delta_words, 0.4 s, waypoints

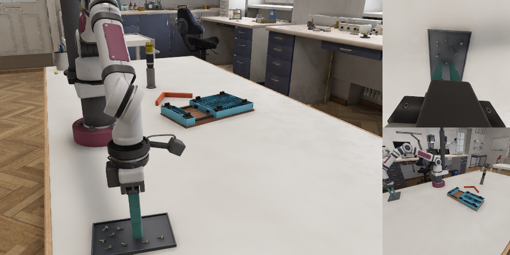R -101 403 504, 2 100 0, -19 0 98, 17. Camera 1186, 0 38 93, 100 0 0

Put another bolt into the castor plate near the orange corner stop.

R left 5 up 6 tipaway 5 tipright 24 open 10
